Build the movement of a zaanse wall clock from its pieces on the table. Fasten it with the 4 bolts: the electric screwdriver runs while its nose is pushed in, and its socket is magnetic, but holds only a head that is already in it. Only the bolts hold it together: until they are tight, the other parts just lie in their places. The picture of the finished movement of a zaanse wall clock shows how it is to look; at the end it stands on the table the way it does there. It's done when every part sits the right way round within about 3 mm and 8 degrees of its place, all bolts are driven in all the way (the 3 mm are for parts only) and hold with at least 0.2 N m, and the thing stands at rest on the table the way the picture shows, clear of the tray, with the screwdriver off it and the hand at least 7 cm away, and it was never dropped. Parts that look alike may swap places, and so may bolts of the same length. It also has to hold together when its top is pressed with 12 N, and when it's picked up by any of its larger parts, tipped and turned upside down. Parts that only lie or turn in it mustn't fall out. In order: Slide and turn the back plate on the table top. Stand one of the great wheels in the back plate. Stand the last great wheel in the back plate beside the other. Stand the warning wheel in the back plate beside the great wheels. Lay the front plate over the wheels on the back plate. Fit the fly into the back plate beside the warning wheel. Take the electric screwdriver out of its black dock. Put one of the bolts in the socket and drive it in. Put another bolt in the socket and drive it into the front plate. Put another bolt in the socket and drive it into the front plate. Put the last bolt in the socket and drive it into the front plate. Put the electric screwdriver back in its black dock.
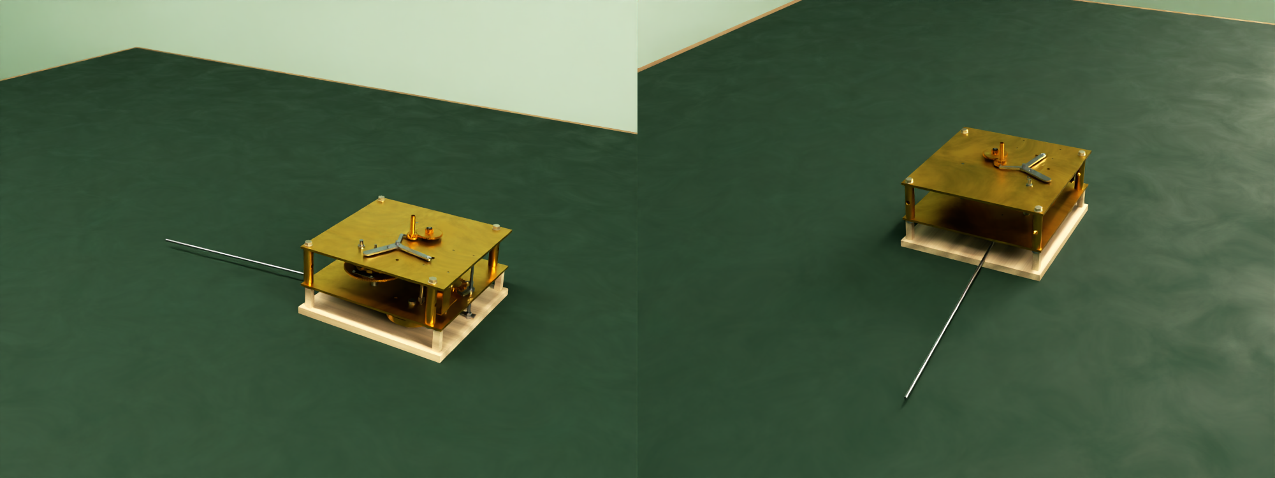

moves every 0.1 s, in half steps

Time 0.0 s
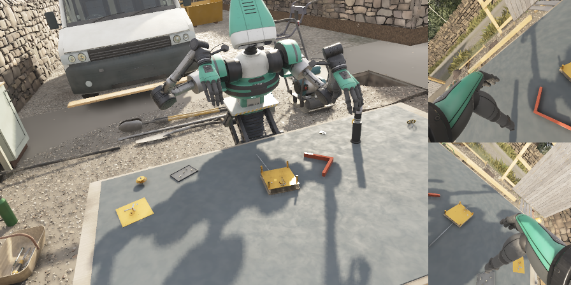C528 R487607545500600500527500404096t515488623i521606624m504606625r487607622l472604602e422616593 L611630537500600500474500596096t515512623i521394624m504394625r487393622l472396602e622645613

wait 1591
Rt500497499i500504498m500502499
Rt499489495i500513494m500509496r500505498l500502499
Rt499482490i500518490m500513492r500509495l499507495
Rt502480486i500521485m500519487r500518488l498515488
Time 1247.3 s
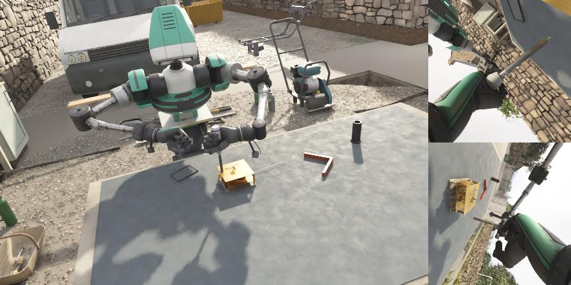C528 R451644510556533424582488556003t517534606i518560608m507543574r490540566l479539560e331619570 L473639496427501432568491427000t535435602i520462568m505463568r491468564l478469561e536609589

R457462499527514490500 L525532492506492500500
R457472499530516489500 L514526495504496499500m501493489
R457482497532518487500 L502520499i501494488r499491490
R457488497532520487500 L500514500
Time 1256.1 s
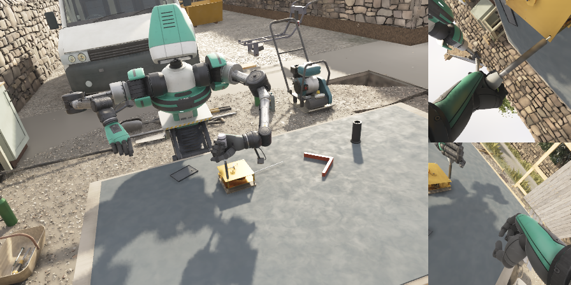C528 R395641507500600500558500419003t517534607i518560608m507543574r490540566l479539560e320605585 L477647494429503429570493429000t535435602i520462568m505463568r491468563l478469561e534613588

L500500502r499490491
Li500494488
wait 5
Lr498490491
L500500502i501494488
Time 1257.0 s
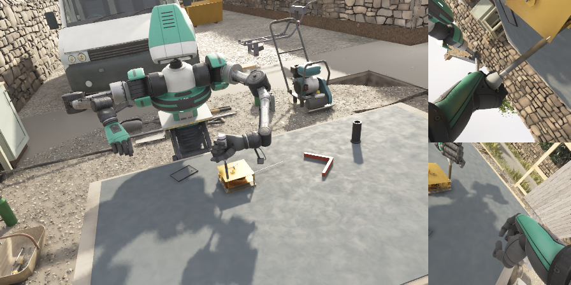C528 R395641507500600500558500419003t517534607i518560608m507543574r490540566l479539560e320605585 L477648495429503429571493429000t535435602i520462568m505463568r491468564l478469561e534613588

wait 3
Lt499495496
hold
Lr499490491
hold
hold
L500500500m501493489
L500502500t498496498
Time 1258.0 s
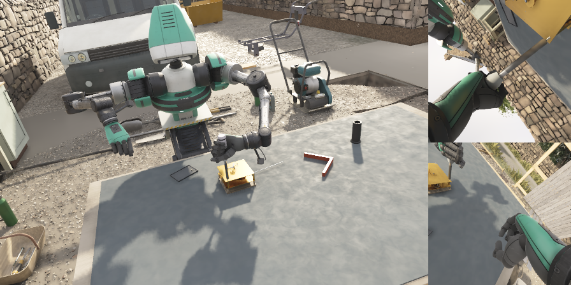C528 R395641507500600500558500419003t517534607i518560608m507543574r490540566l479539560e320605585 L477648495429503429571493429000t535434601i520462568m506463568r491468564l478469561e534614588

L500504502i502494488
L500504502
L502506500
L500506500m500494489r499490491
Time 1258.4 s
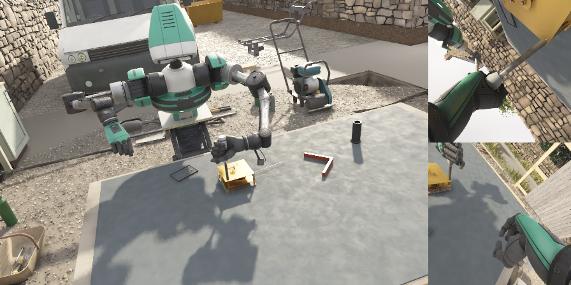C528 R395641507500600500558500419003t517534607i518560608m507543574r490540566l479539560e320605585 L477649495429503429571493429000t535435602i520462568m506463568r491468564l478469561e534614588

L500508500
L500510500
L502510500i501494488
Lm499493489
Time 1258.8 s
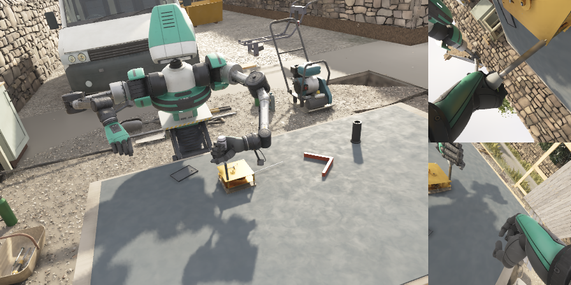C528 R395641507500600500558500419003t517534607i518560608m507543574r490540566l479539560e320605585 L477650494429503429570493429000t535435602i520462568m506463568r491468564l478469561e534615588

hold
L503508503t499496498
L503510503
hold
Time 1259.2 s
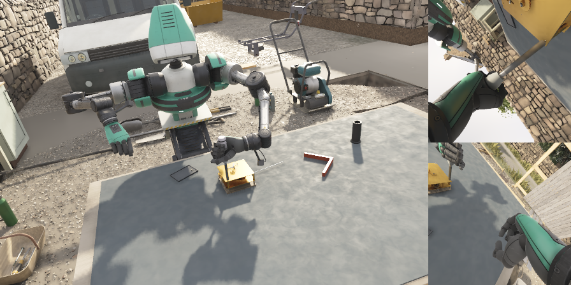C528 R395641507500600500558500419003t517534607i518560608m507543574r490540566l479539560e320605585 L477650495429503429570493429000t535435602i520462568m505463568r491468564l478469561e534615588

hold
hold
hold
Lt499495497
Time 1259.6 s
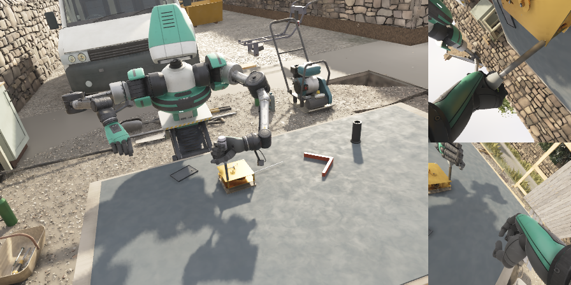C528 R395641507500600500558500419003t517534607i518560608m507543574r490540566l479539560e320605585 L477650495429503429570493429000t535435602i520462568m505463568r491468564l478469561e534615588

L504508501m500494489
hold
hold
Li501494488
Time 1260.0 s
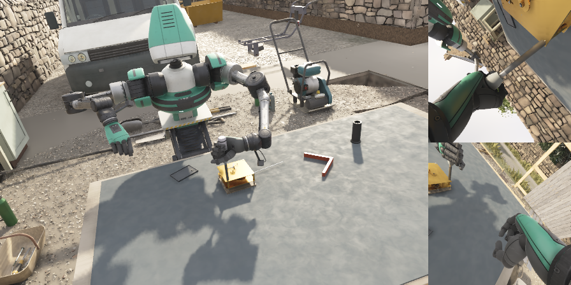C528 R395641507500600500558500419003t517534607i518560608m507543574r490540566l479539560e320605585 L477650494429503429571493429000t535435602i520462568m505464568r491468564l478469561e534615588

L503508503m501493489
hold
L501510502
hold
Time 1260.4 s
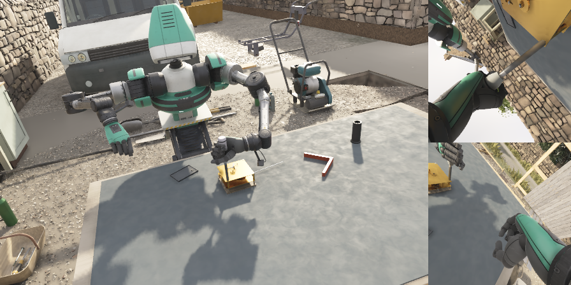C528 R395641507500600500558500419003t517534607i518560608m507543574r490540566l479539560e320605585 L477650495429503429571493429000t535435602i520462568m506463568r491468564l478469561e534615588

hold
Lt499495496
L504508501
Lm500494489
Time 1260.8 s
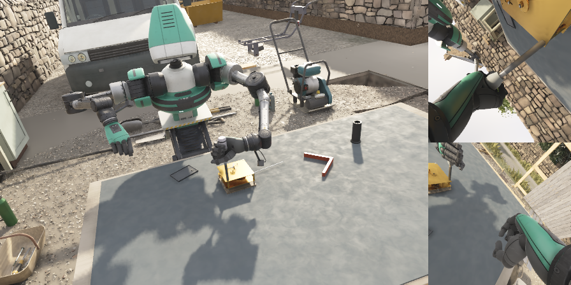C528 R395641507500600500558500419003t517534607i518560608m507543574r490540566l479539560e320605585 L477650494429503429571493429000t535434601i520462568m506463568r491468564l478469561e534615588

hold
L501510502
hold
hold
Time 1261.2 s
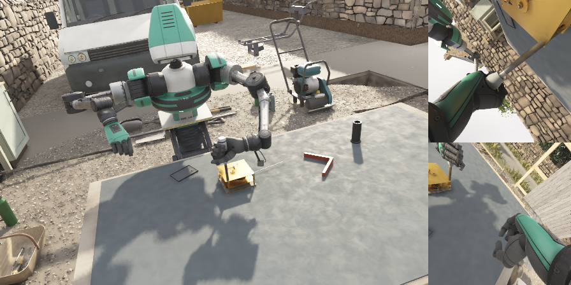C528 R395641507500600500558500419003t517534607i518560608m507543574r490540566l479539560e320605585 L477651495430503429571493429000t535434601i520462568m506464568r491468564l478469561e533615588

Lm499493489
Lt498496498
hold
hold
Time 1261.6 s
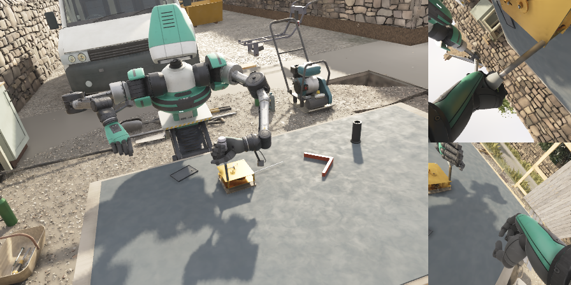C528 R395641507500600500558500419003t517534607i518560608m507543574r490540566l479539560e320605585 L477651495429503429571493429000t535435602i520462568m505463568r491468564l478469561e533615588

hold
hold
hold
Lm500493489
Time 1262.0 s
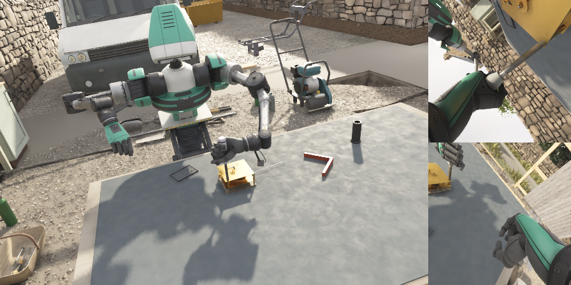C528 R395641507500600500558500419003t517534607i518560608m507543574r490540566l479539560e320605585 L477651495430503429571493430000t535435602i520462568m505463568r491468564l478469560e534615588

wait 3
Lm501493489
hold
Lr500490492
hold
hold
L501504502t499496497
L501500502r499490491
L501496502m500494489
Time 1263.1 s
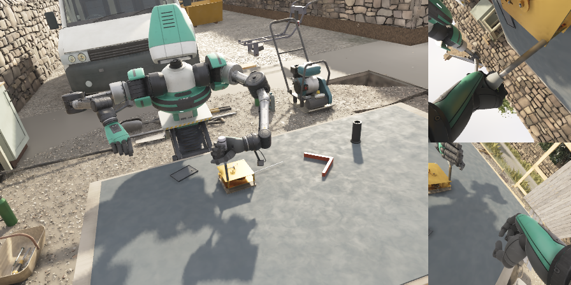C528 R395641507500600500558500419003t517534607i518560608m507543574r490540566l479539560e320605585 L477650495429503429570493429000t535435601i520462568m506463568r491468564l478469560e534615588

L504494501t499496498
L502486500
L502474500i500494488
L500472502m499493489
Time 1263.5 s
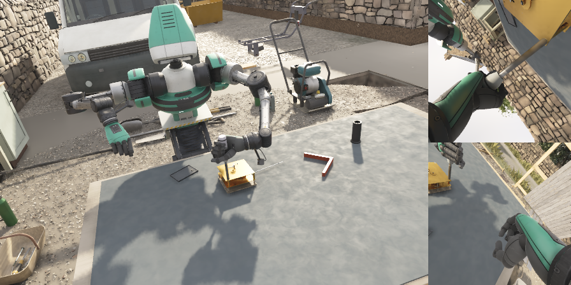C528 R395641507500600500558500419003t517534607i518560608m507543574r490540566l479539560e320605585 L477647494430502429571493430000t535435602i520462568m506463568r491468564l478469561e535614589

Lr498490491
hold
hold
Li501494488
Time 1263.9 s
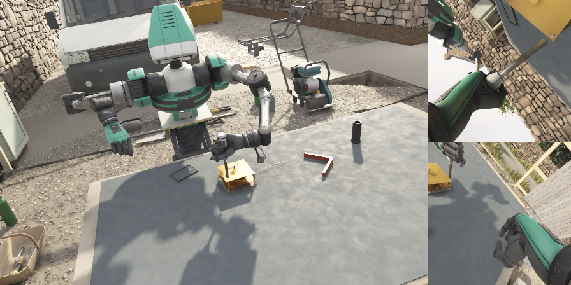C528 R395641507500600500558500419003t517534607i518560608m507543574r490540566l479539560e320605585 L477647495429503429571493429000t535435602i520462568m505463568r491468564l478469561e535613589

hold
hold
hold
hold
Lm500494489
hold
Lr499490491
hold
hold
hold
hold
Lt499495497
Li502494488m501493489
hold
hold
hold
hold
Li501494488
Lm500494489
hold
Lr499490491
Lm499493489
hold
hold
hold
Li500494488
hold
hold
hold
hold
hold
Li501494488
hold
Lm500494489
hold
hold
hold
hold
Lr499491490
hold
hold
hold
hold
Lm501493489r499490491
Li502494488
hold
hold
hold
Lt498495496m500493489
Li501494488
hold
Lm499493489
hold
Lt499496498
hold
hold
hold
Li500494488
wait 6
Li501494488r499490492
Lm500493489
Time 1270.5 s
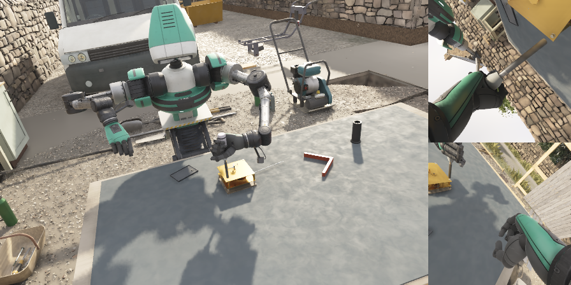C528 R395641507500600500558500419003t517534607i518560608m507543574r490540566l479539560e320605585 L477647495429503429571493429000t535435602i520462568m506463568r491468564l478469561e535613589

hold
hold
hold
Lt498496498
Lr499490491
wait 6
Li502494488m501494489
hold
Lt499496497
hold
hold
Lm500493489
Li501494488
hold
hold
Lm499494489
hold
hold
Li500494488
Lt499496498r498491490
hold
hold
hold
Lr499490491
hold
L500496500i501494488
L500492500
L500486500m500493489
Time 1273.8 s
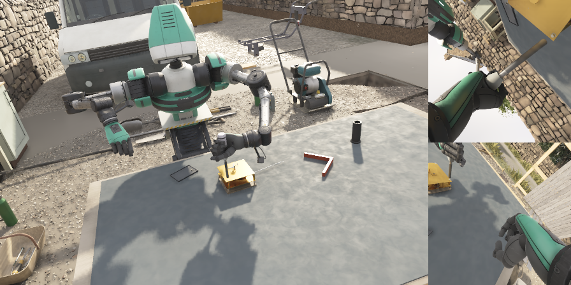C528 R395641507500600500558500419003t517534607i518560608m507543574r490540566l479539560e320605585 L477646494429503429570493429000t535435602i520462568m505464568r491468564l478469560e535613589

L500480502
L500476502r499490491
L500474500t499495497
L500474500
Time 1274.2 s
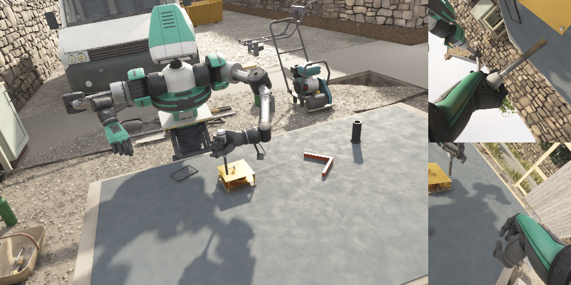C528 R395641507500600500558500419003t517534607i518560608m507543574r490540566l479539560e320605585 L477642494429503429571493429000t535435602i520462568m505463568r491468564l478469561e536611589

L500478500
L500484502
L500490502
hold
